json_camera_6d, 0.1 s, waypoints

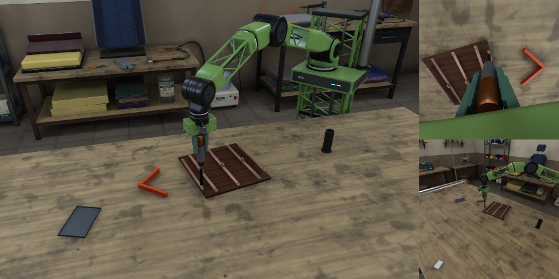R -33 46 1303, 2 87 49, -91 21 -35, 30. Base. Camera 874, -1 -87 -50
{"arm": {"position": [-0.033, 0.046, 1.303], "rotation": [0.405, 0.445, -0.798, -0.914, 0.213, -0.345], "gripper": 0.030}, "base": [0.000, 0.000, 0.000]}

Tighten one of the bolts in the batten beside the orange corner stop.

{"arm": {"position": [-0.033, 0.049, 1.306], "rotation": [0.405, 0.438, -0.802, -0.914, 0.213, -0.345], "gripper": 0.020}, "base": [0.000, 0.000, 0.001]}
